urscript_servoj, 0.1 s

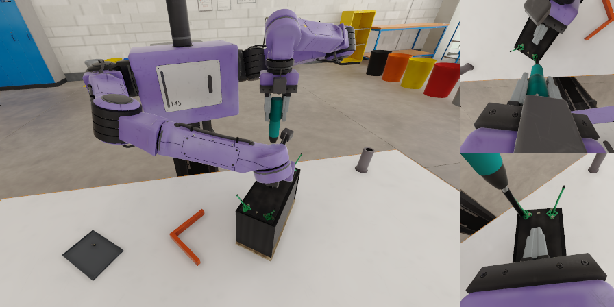R joints 88 -4 74 62 -12 -81 113, 403 181 927, -55 47 -69, 65 76 0, 0. L joints 116 67 89 136 -27 -120 87, 335 197 1081, 2 0 -100, -42 -91 -1, 36. Torso joints 754. Base. Camera 824 -102 1334, -79 25 -56, 33 94 -4
servoj([1.5433, -0.0685, 1.2880, 1.0835, -0.2137, -1.4167, 1.9664]) # right
rq_move(255) # right
servoj([2.0216, 1.1637, 1.5453, 2.3755, -0.4654, -2.0984, 1.5258]) # left
rq_move(156) # left
set_torso([0.754])
set_base([0.000, 0.000, 0.0000])

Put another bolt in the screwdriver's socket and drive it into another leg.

servoj([1.5396, -0.0734, 1.2867, 1.0735, -0.2122, -1.4219, 1.9660]) # right
rq_move(254) # right
servoj([2.0087, 1.1655, 1.5376, 2.3776, -0.4773, -2.0925, 1.5201]) # left
rq_move(254) # left
set_base([0.000, 0.000, -0.0003])
